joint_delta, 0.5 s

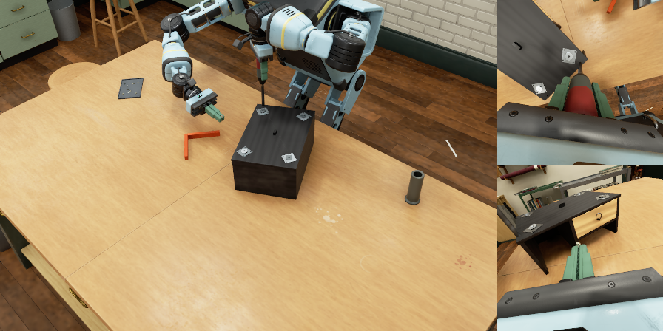R joints 99 34 -92 90 -23 31 -91, 523 29 125, 0 97 -24, 100 0 0, 2. L joints 137 34 -85 121 -69 95 59, 383 110 273, 1 0 -100, -50 -87 -1, 36. Torso joints 379. Base. Camera 1449 1183 1210, -50 -55 -67, -70 71 -6

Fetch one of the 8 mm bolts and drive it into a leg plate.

R500500500500500500500499 L502499502498504503499465
